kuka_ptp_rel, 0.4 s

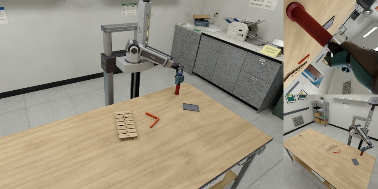R joints -63 68 47 -75 -98 19, 418 267 921, 22 -97 -10, 95 23 -19, 0, tips 36 64 103, 19 32 74, 5 29 74, -8 26 68, -20 28 66. Torso joints 675. Base. Camera 1592 -908 1815, -69 47 -55, 52 85 6

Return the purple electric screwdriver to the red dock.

PTP_REL {A1 0.09, A2 -0.71, A3 3.4, A4 0.05, A5 0.27, A6 0.67}
SET_ring({ring_x 0.2, ring_y -1.5, ring_z 0.1})
